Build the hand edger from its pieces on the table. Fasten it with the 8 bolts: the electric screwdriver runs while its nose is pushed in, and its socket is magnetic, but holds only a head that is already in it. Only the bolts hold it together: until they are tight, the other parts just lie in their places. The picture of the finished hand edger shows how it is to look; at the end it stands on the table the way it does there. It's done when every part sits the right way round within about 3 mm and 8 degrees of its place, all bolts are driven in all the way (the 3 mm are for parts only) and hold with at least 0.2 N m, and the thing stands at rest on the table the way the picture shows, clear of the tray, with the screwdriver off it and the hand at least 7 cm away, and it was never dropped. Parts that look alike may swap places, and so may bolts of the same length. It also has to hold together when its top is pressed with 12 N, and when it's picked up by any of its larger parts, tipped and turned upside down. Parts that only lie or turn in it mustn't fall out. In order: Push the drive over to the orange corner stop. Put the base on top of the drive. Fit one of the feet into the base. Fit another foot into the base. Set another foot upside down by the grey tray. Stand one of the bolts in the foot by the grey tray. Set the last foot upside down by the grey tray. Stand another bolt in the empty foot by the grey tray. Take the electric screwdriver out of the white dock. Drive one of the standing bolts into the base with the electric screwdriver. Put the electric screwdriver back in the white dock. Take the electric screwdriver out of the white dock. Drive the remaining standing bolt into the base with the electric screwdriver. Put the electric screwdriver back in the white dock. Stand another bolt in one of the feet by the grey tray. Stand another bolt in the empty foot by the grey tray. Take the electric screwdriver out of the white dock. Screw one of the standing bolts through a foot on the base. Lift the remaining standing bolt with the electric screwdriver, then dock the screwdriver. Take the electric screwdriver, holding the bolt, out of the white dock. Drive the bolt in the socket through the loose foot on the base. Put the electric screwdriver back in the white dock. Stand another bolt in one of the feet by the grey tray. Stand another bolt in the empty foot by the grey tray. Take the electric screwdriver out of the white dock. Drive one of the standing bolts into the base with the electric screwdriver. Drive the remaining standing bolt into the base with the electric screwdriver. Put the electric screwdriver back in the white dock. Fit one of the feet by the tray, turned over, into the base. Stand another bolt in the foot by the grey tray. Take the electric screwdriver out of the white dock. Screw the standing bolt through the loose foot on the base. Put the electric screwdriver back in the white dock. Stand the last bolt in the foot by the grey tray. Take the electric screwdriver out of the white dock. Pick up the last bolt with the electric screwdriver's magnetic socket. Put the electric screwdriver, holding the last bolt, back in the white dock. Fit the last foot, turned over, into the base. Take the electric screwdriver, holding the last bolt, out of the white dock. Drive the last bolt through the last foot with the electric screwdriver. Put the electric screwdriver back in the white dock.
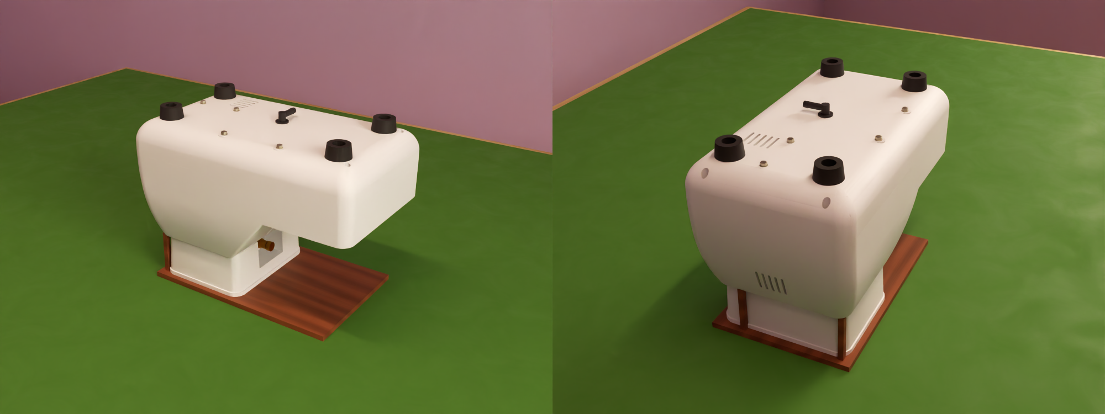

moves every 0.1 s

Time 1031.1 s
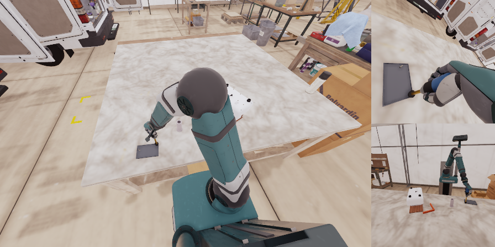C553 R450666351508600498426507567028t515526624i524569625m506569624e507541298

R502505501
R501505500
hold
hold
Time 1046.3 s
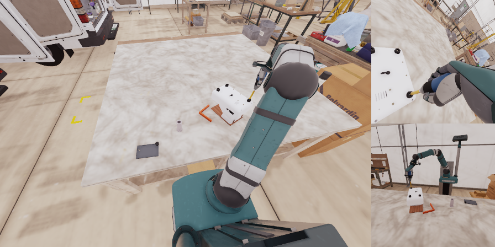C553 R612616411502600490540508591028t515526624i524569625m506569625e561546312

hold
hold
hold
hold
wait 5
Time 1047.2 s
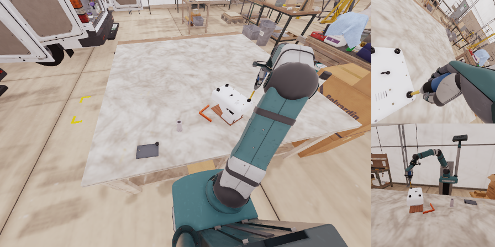C553 R612616411502600490540508591028t516526624i523570626m506569625e561546312

R500501499
R500506499t502529489e500507499
R500508500
R499505500e500508500
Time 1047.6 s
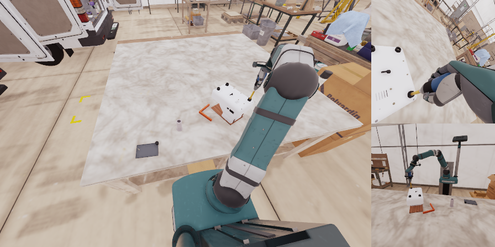C553 R612616411502600490540508591028t516526624i523569626m506569624e561546312

hold
hold
Rt501529489
hold
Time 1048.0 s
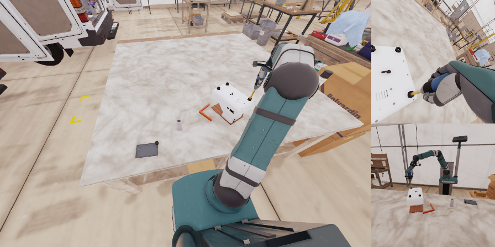C553 R611615411502600490540508591028t516526624i523569626m506569624e561546311

hold
hold
R499500501
R498500501500499500500
R498500500
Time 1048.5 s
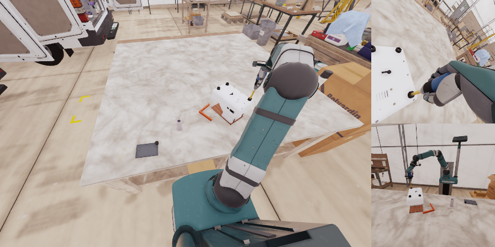C553 R611616411502600490540508591028t515526624i523569626m506569624e561546312

hold
R499500499
R499500499
R500500499
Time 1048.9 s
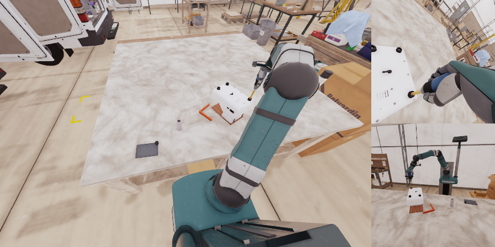C553 R611616411502600490540508591028t515526624i523569626m506569624e560546311

R501500499
R502499500
R502499501500500500500
R501499502
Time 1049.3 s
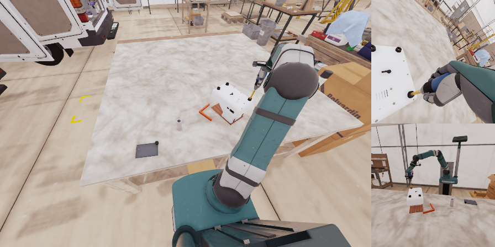C553 R612615411502599490540508591028t515526624i523569626m506569624e561546312

hold
R498499501
hold
R497500500
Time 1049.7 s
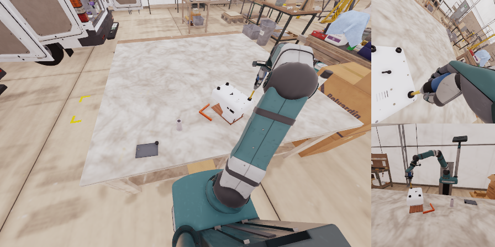C553 R611615412502600490540508591028t515526624i523569626m506569624e561546312

R498500499
R499500497
R500500497
R501500498
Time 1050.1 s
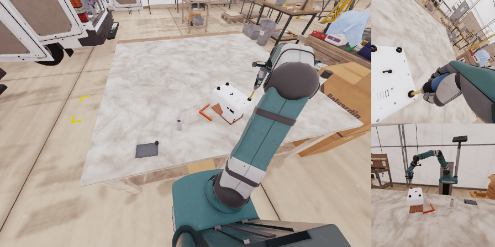C553 R611616411502600491540508592028t515526624i523569626m506569624e560546311

R502500499
R503500501
R503500502
R501499502
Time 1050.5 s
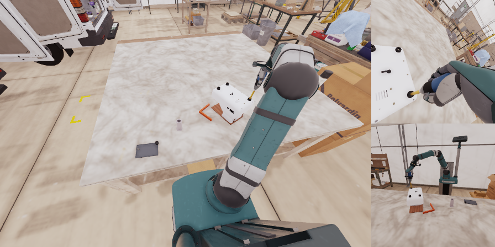C553 R612616411502600490540508591028t515526624i523569626m506569624e561546312

R500499502
R499500501
R498499500
R498499499
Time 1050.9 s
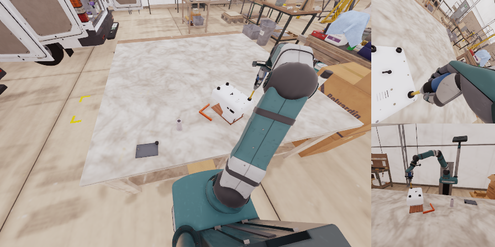C553 R611616412502599490540508591028t515526624i523569626m506569624e561546312

R500499499
hold
hold
R500499499
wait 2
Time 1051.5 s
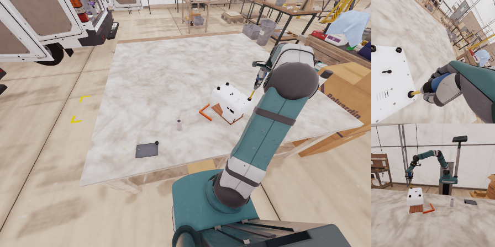C553 R611616411502600490540508591028t515526624i523569626m506569624e560546311

hold
R500500500
R500501500
R500503500
R500504500i499486496
Rm500487495
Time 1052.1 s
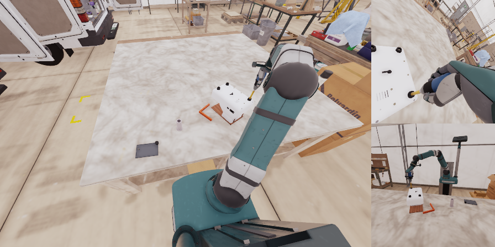C553 R611616411502600491540508591028t515526624i523569625m506569624e560546312

R500504500
R500504500
R500505500
hold
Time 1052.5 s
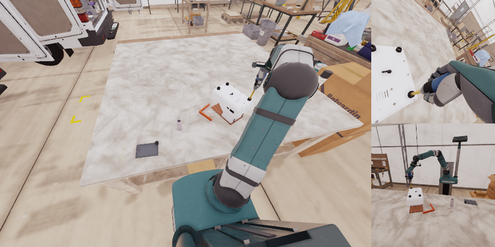C553 R611616412502600491540508592028t514526624i524569625m506569624e561546312

hold
R500504500
R500505500
hold
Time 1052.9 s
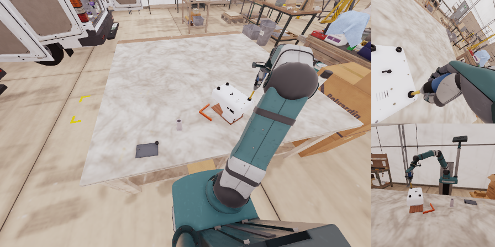C553 R611617412502600491540508592028t514526624i524569625m506569624e561546312

hold
R500505500t504529490
hold
hold
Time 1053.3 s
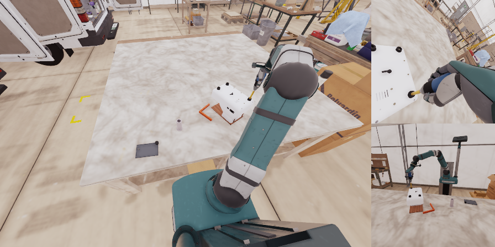C553 R611617412502600491540508592028t514526624i524569625m506569624e561546312

hold
hold
hold
Rt504530489
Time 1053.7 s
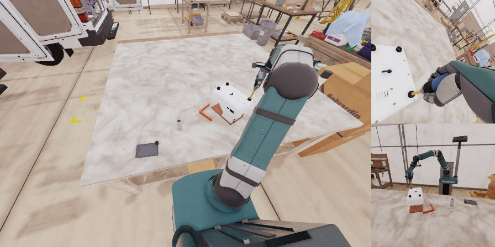C553 R611617411502600491540508592028t514526624i524569625m506569624e561546312

R500505500
hold
R500506500
hold
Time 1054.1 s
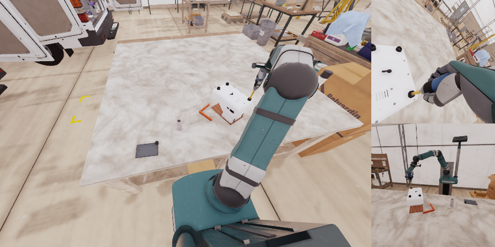C553 R611617411502600491540508592028t515526624i524569625m506569624e561546312

hold
hold
Ri497487496
hold
